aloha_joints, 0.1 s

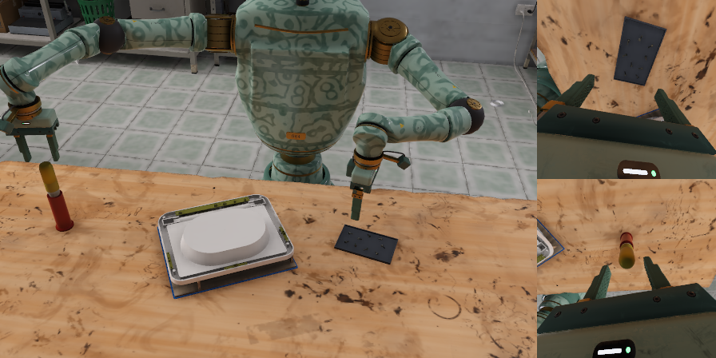R joints 120 61 -118 48 138 -107 9, 520 -606 236, 0 0 -100, 17 -99 0, 58. L joints 74 43 -70 111 115 -121 -1, 463 191 123, 0 0 -100, 96 -28 0, 106. Torso joints 280. Base. Camera 1470 75 937, -79 -10 -60, -12 99 0
[1.290, 0.748, -1.222, 1.929, 2.000, -2.114, -0.026, 0.96, 2.086, 1.065, -2.056, 0.840, 2.409, -1.871, 0.154, 0.53, 0.280, 0.000, 0.000, 0.000]

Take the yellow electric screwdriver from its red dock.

[1.291, 0.748, -1.222, 1.928, 2.001, -2.115, -0.026, 0.96, 2.044, 1.088, -2.048, 0.878, 2.376, -1.807, 0.141, 0.53, 0.280, 0.000, 0.000, 0.000]
